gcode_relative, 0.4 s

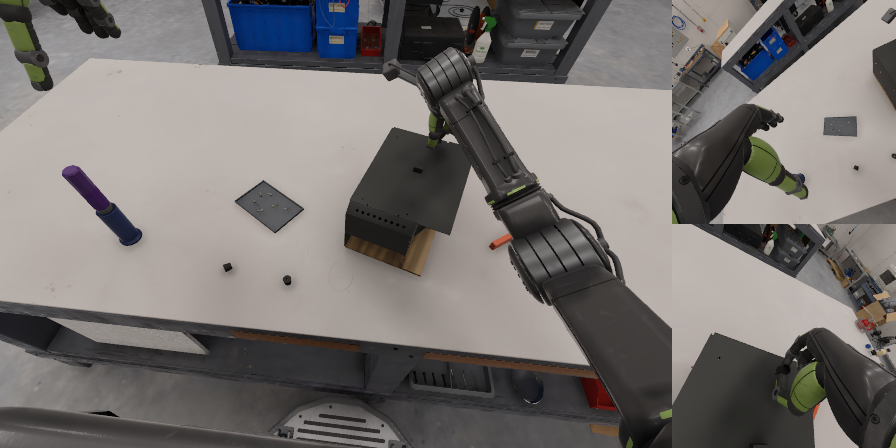R 658 -151 166, 3 -3 -100, 83 -55 4, 5, tips 18 32 107, 19 59 108, 7 45 62, -10 43 56, -22 42 51. L 416 323 440, 0 0 -100, -100 0 0, 96, tips 15 12 123, 21 -106 124, 4 -106 125, -13 -107 122, -28 -104 102. Base. Head 6 53. Camera 97 10 595, 60 6 -80, 11 -99 0

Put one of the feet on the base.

T1 G91 G1 X0.1 Y-0.3 Z-5.1 A0.0 B0.0 C0.0 S0.0
